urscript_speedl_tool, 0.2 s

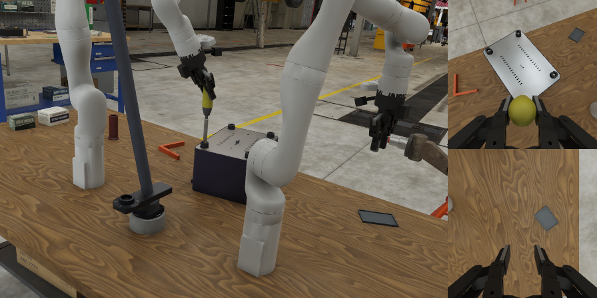R 474 336 1071, 1 100 0, 72 -1 69, 40. L -25 280 1263, 43 87 26, 53 0 -85, 34. Camera 627, 3 35 94, 100 -10 0

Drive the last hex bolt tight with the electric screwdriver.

speedl(in_tool([0.000, 0.000, 0.000, 0.00, 0.00, 0.00]), a=5) # right
rq_move(135) # right
speedl(in_tool([0.000, -0.002, 0.003, 0.00, 0.00, 0.00]), a=5) # left
rq_move(254) # left
